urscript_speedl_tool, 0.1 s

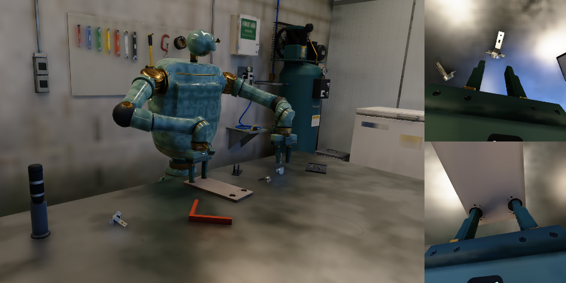R -43 421 1244, 0 100 1, -64 0 -77, 64. L 341 378 1406, 2 100 -9, 96 0 29, 38. Base. Camera 447, 1 21 98, 100 -4 0

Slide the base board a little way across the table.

speedl(in_tool([0.002, -0.010, -0.090, 0.00, 0.00, 0.00]), a=5) # right
rq_move(106) # right
speedl(in_tool([0.000, 0.000, 0.000, 0.00, 0.00, 0.00]), a=5) # left
rq_move(166) # left
set_base([0.000, 0.000, 0.00])
